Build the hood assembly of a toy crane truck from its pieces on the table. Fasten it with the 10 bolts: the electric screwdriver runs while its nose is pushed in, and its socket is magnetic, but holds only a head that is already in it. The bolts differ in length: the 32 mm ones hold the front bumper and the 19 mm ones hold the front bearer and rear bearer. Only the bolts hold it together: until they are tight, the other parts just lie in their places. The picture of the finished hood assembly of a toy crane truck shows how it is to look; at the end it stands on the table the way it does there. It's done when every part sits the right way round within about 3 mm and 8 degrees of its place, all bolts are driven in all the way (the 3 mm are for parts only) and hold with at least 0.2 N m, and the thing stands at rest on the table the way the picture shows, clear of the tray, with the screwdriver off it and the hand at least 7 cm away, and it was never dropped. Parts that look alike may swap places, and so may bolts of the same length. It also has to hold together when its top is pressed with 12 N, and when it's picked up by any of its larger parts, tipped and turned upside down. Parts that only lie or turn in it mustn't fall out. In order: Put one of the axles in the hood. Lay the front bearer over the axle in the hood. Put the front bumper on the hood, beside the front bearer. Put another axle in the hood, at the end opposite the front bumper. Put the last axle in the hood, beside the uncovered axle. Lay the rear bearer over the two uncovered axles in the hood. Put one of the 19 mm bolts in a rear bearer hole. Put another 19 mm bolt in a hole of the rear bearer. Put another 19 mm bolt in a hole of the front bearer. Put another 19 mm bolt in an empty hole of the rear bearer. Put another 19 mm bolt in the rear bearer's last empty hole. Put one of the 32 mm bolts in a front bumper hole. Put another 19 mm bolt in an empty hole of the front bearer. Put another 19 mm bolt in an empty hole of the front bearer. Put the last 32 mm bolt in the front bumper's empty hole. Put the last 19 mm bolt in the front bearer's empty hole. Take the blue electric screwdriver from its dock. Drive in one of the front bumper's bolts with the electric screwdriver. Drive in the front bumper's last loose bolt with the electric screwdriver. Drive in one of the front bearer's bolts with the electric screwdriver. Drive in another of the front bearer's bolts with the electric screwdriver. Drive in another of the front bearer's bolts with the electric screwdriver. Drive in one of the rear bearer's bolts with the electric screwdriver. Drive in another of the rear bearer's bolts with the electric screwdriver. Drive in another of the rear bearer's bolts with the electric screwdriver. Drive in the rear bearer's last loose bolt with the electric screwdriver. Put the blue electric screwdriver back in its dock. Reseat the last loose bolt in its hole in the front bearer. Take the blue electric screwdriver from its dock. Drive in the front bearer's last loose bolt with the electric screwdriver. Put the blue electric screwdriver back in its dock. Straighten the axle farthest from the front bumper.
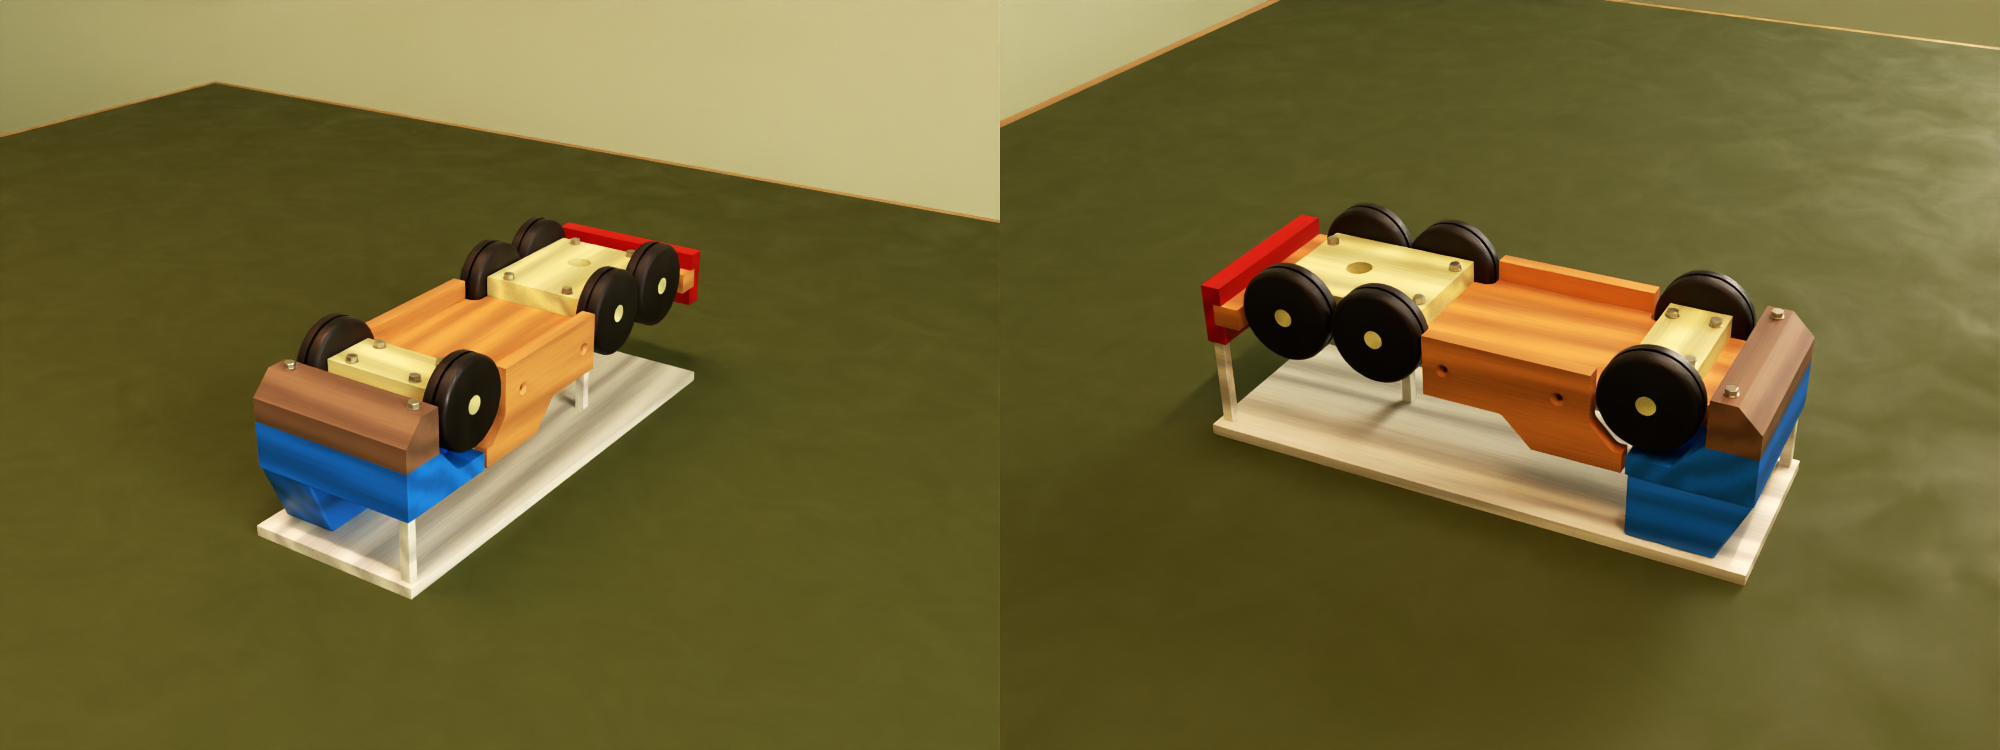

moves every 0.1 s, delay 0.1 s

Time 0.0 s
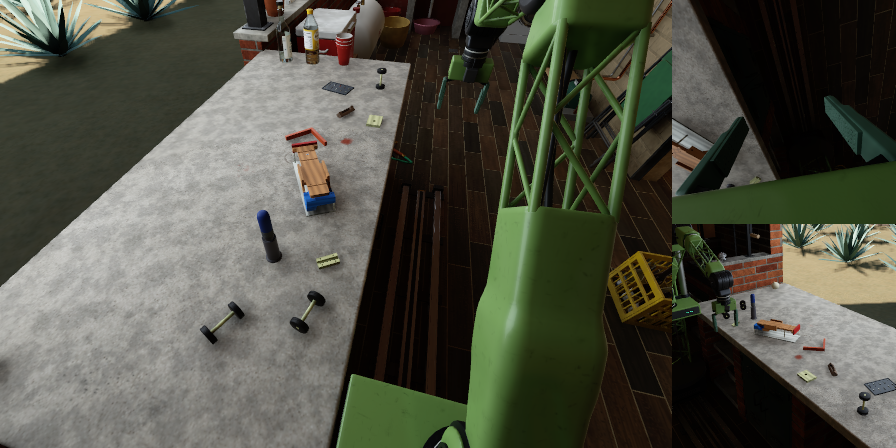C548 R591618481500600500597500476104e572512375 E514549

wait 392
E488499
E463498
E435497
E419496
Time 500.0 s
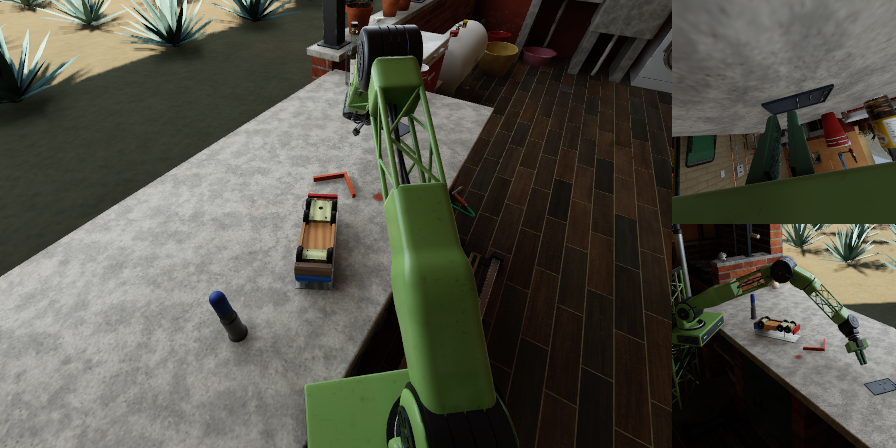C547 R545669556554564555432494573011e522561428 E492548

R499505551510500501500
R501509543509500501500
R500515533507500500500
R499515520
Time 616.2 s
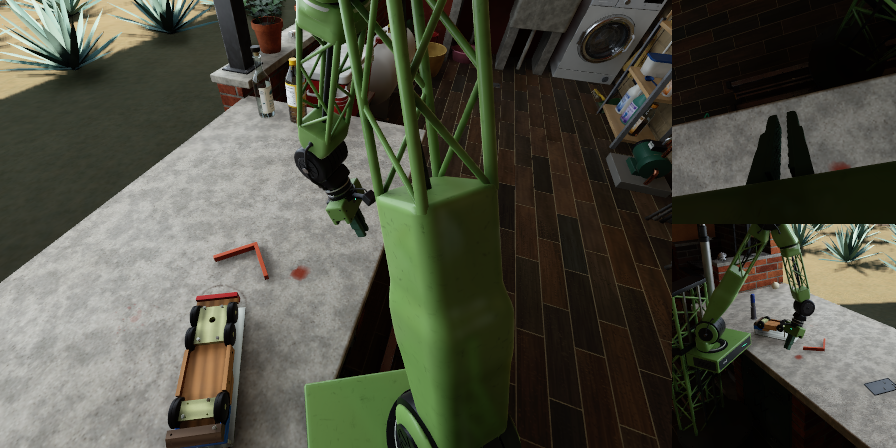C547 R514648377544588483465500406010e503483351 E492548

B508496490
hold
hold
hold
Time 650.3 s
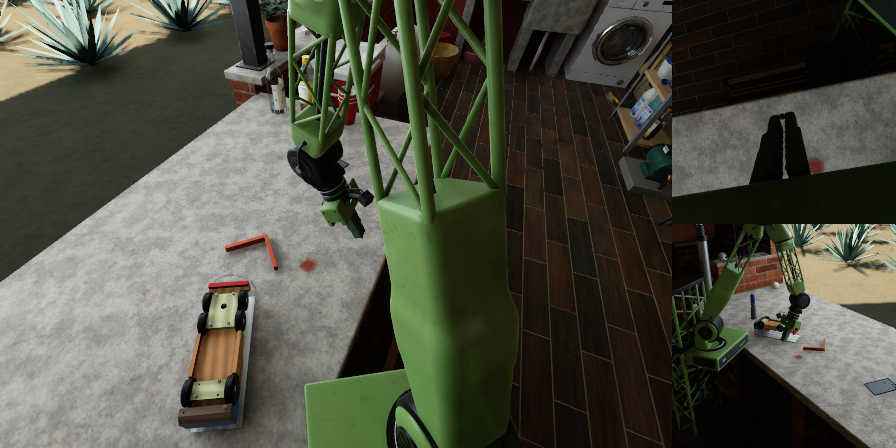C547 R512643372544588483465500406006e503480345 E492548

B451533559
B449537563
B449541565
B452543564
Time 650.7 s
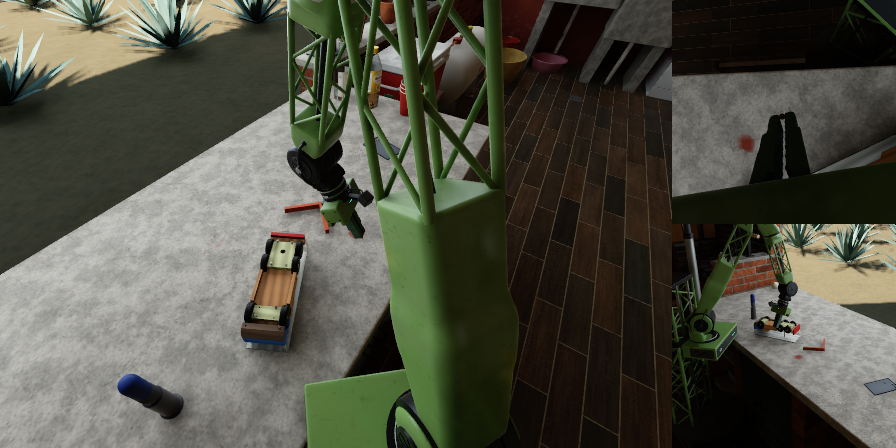C547 R512643372544588484465500406006e503480345 E492548

B458542560
B464539554
R501501501 B470535547
B478529538
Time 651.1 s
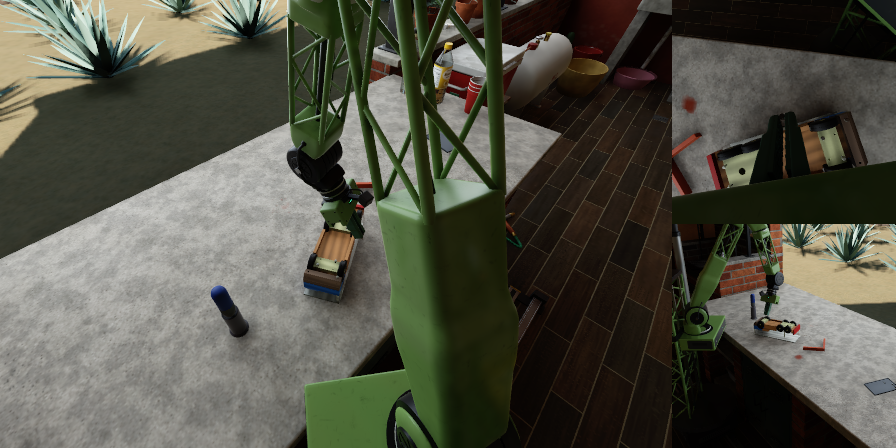C547 R512643372544588484466500406006e506480347 E492548

B485521527
B492512515
hold
hold
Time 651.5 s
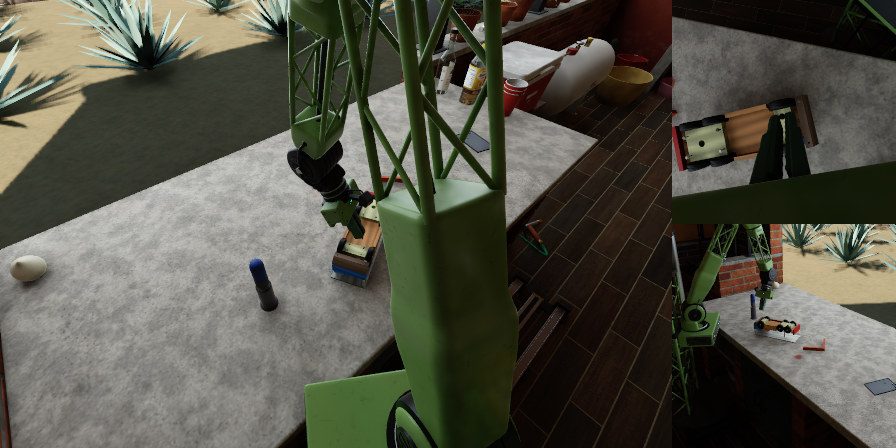C547 R512644372544588484466500406006e503480345 E492548

hold
hold
hold
hold
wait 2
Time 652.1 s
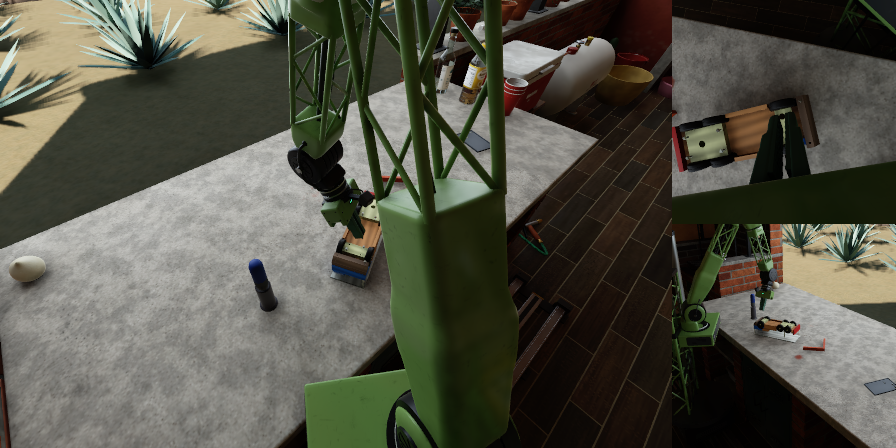C547 R512644372544588484465500406006e503480345 E492548

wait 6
R500502500
R500506500
R499512499501500500500
R499517499502500501500
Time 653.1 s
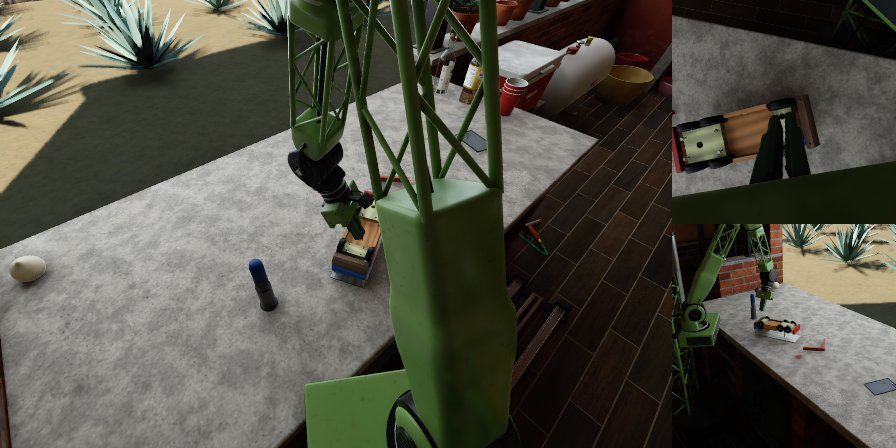C547 R512646372544588484465500406006e501481347 E492548

R499520499
R500520500499500500500
R500517500
R500513500499500499500
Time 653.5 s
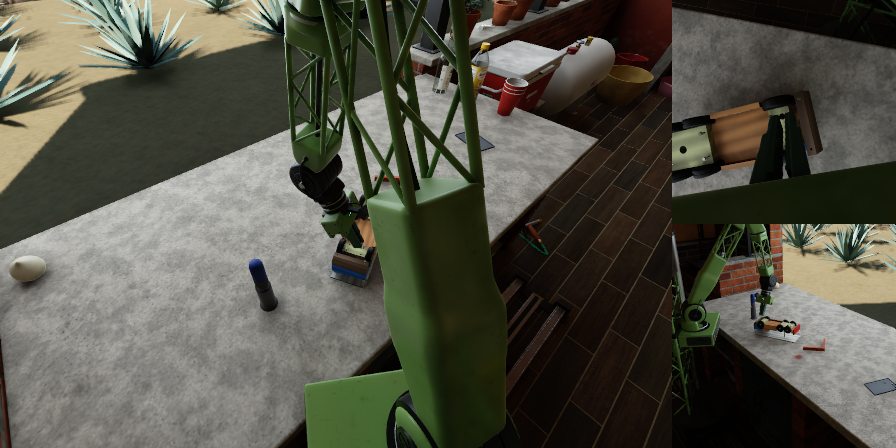C547 R512655372544588484465500406006e497487355 E492548

R500508499
R500506500
hold
hold
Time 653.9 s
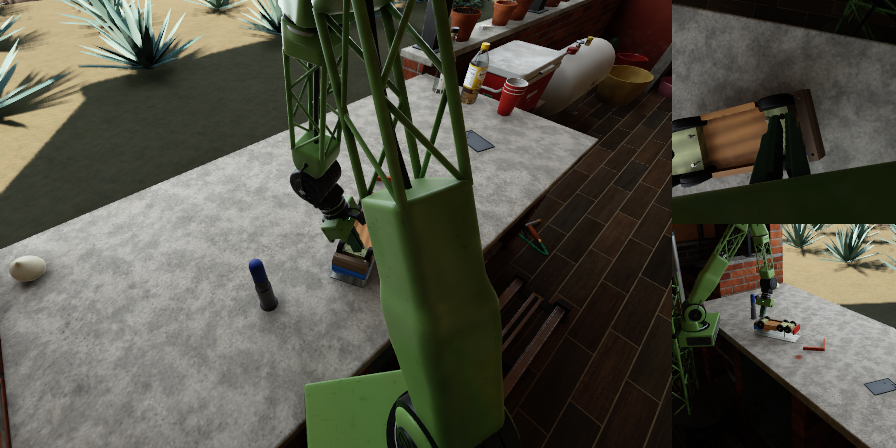C547 R512657372544588483465500406006e496489358 E492548

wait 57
R500501500
hold
R500502499
hold
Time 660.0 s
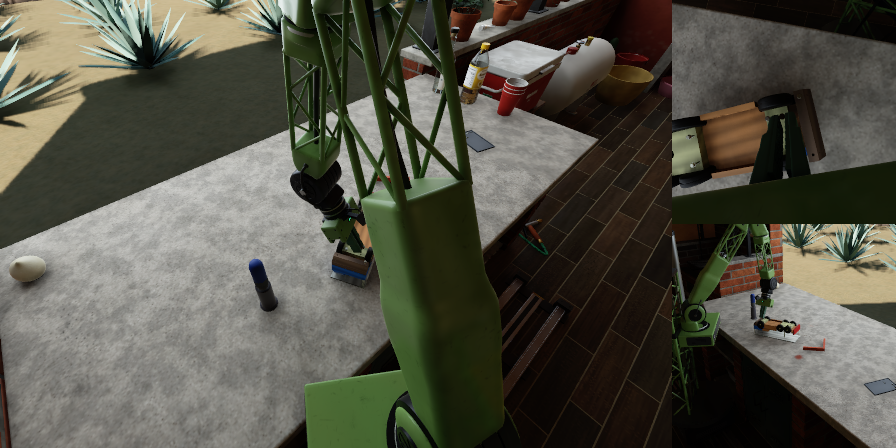C547 R512658372544588483465500406006e496489358 E492548

hold
R500501500
hold
hold
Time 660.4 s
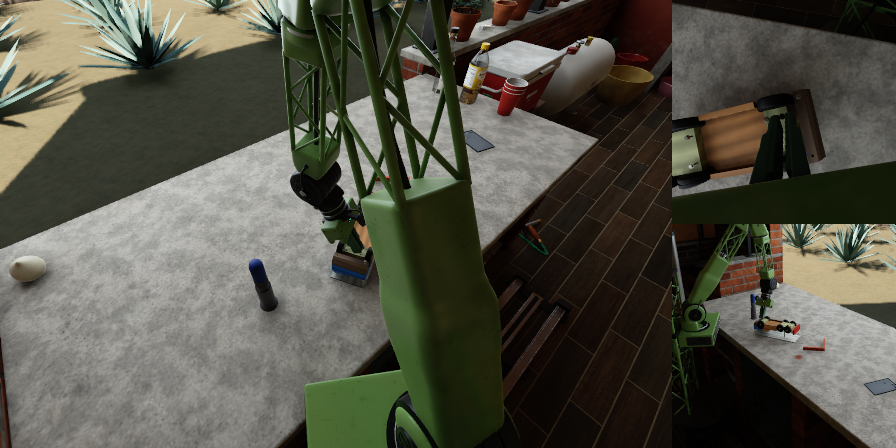C547 R512658372544588483465500406006e495490359 E492548

R500500500
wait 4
R500501500
hold
R500502500
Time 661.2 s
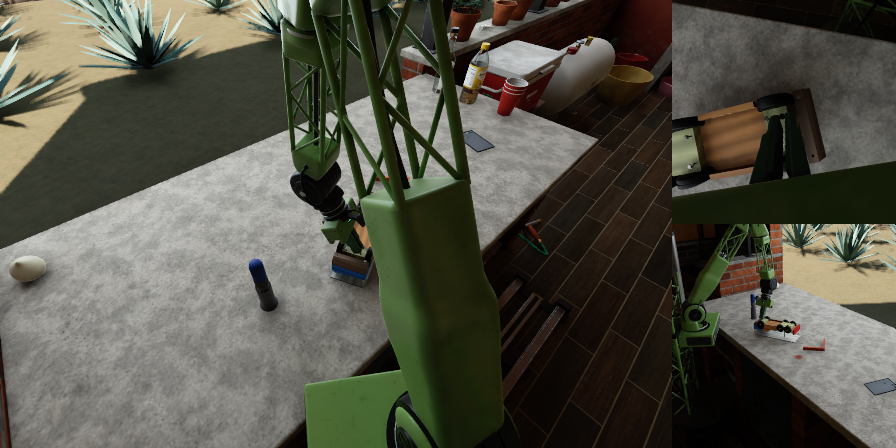C547 R512659372544588483465500406006e495490359 E492548

hold
hold
hold
R500501500
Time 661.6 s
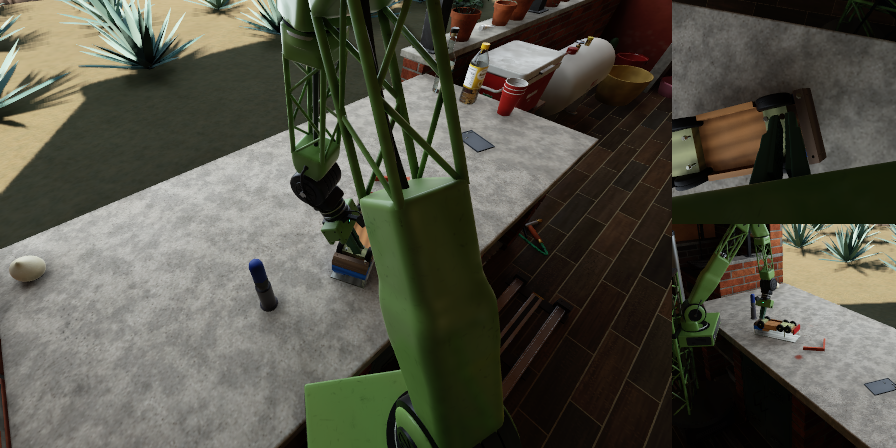C547 R512659372544588483465500406006e495490360 E492548

R500502500
hold
R500501500
R500501500
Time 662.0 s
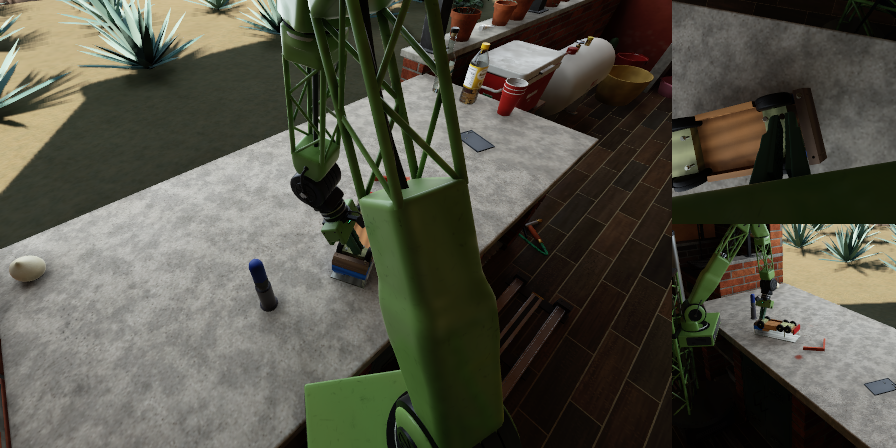C547 R512660372544588483465500406006e495491360 E492548

R500501500
hold
hold
hold
hold
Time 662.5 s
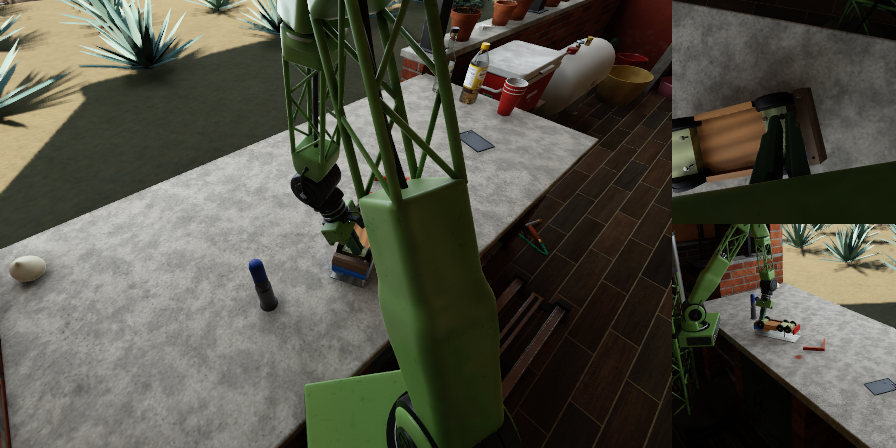C547 R512660372544588483465500406006e495491360 E492548

hold
hold
R500501500
R500502500
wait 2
R500501500
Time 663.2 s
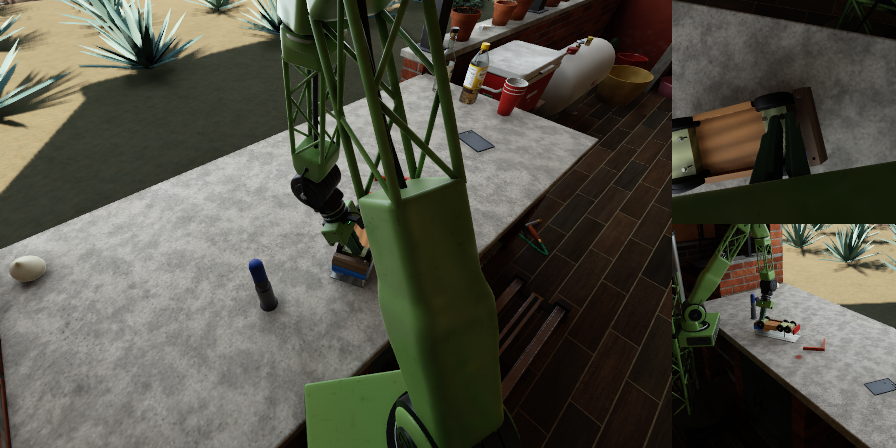C547 R512660372544588483465500406006e494491361 E492548

hold
hold
hold
hold
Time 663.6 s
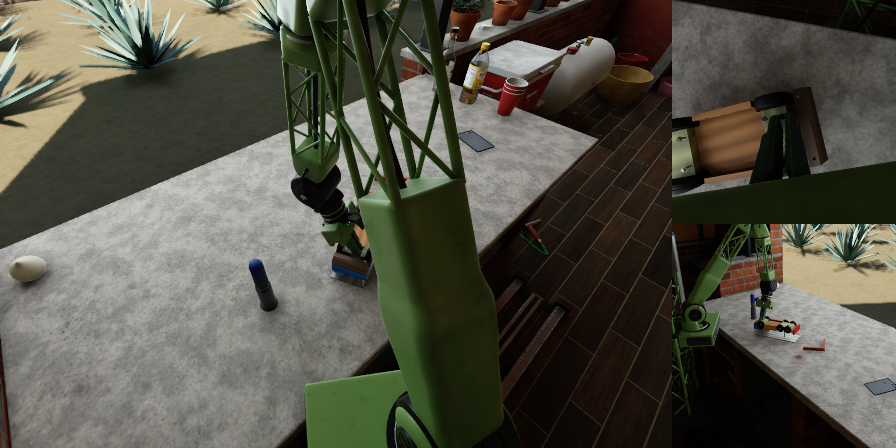C547 R512661372544588483465500406006e494492361 E492548

hold
hold
R500500500500500500504
hold
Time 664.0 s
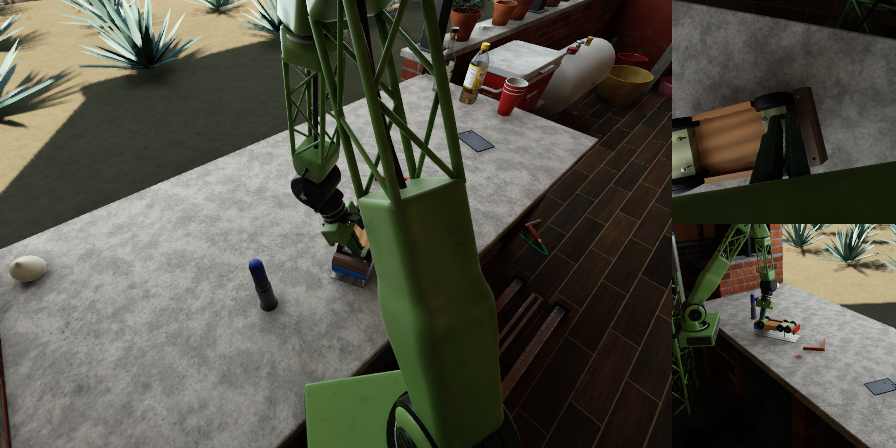C547 R512661372544588483465500406009e494491361 E492548

hold
hold
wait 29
R500498500
R500494500
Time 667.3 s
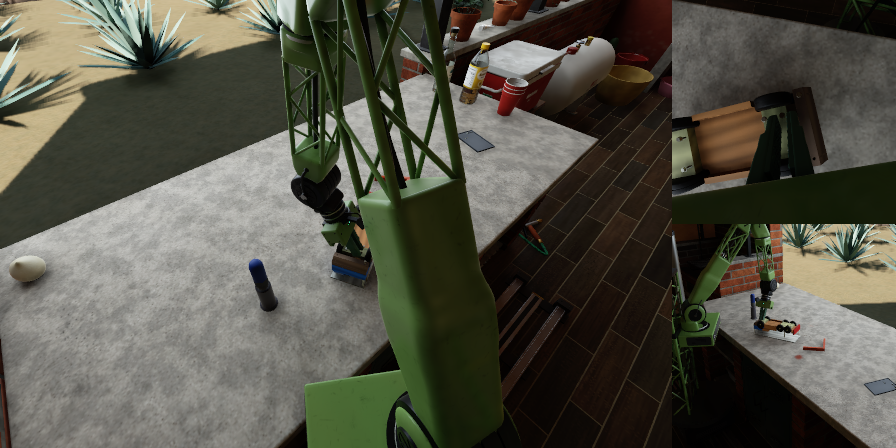C547 R512660372544588483465500406010e494491361 E492548

R500488500
R501483501501501501500
R503480505504502501500
R508480513507505501500
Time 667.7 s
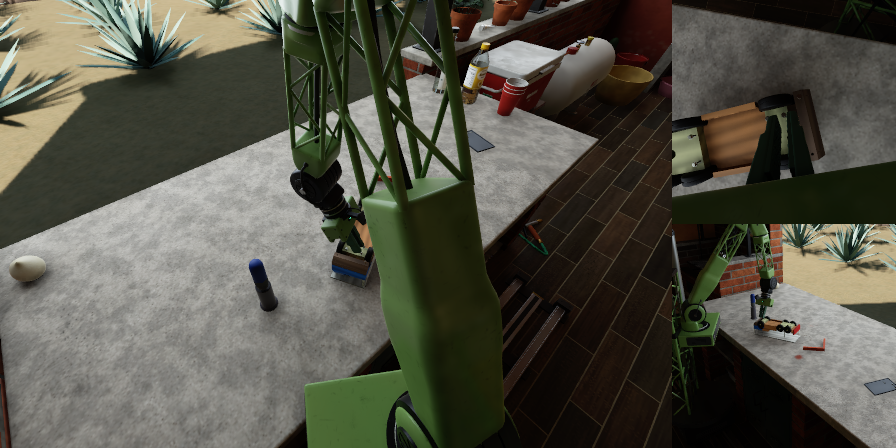C547 R512653373543589485464502407010e499486354 E492548

R513483523510510501500
R520485533512515500500
R525487540514518499500
R528491545515519498500
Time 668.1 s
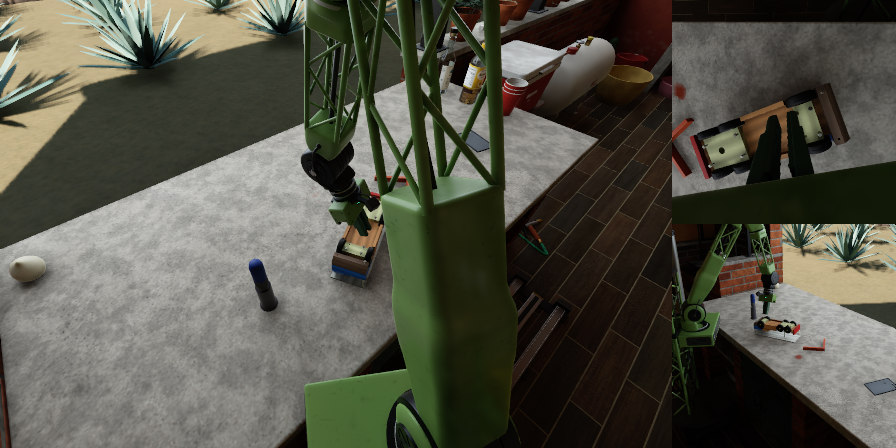C547 R520646386540591492445517418010e510481351 E492548

R529494547515519498500
R529496547515519498500
R529496547515519498500
R529498547514518498500
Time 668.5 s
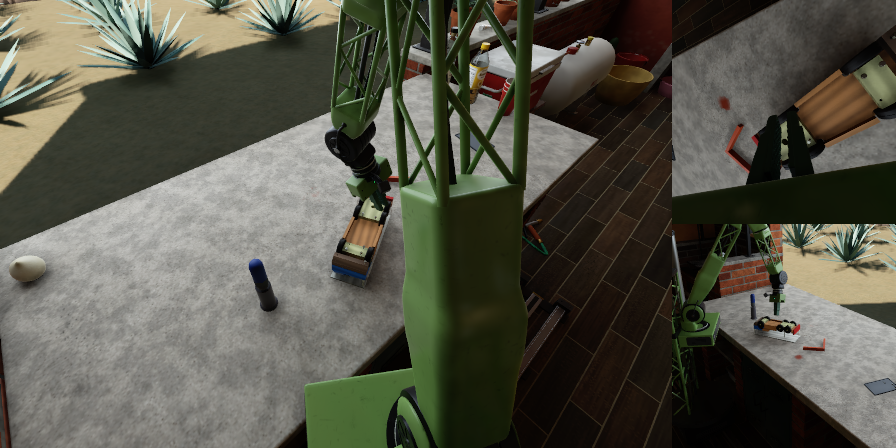C547 R531644404541591499427532440010e519483356 E492548

R530499547514518498500
R531500547515518498500
R530500547515517498500
R530501547514517498500
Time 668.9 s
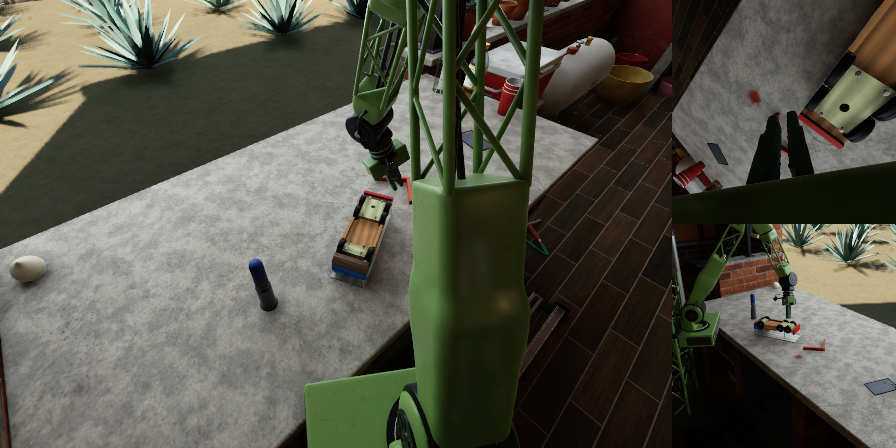C547 R544644425543590506415543470010e526487365 E492548

R530502546514517499500
R530504547514516499500
R530505546515515499500
R529506546515515499500
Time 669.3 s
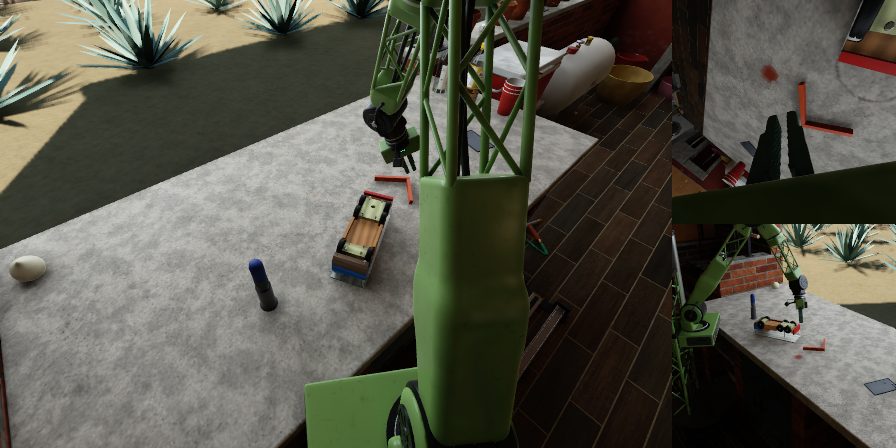C547 R557645445547587513412547502010e533494375 E492548

R529506546514515499500
R529507547514515499500
R530508547515514499500
R530509547515513500500
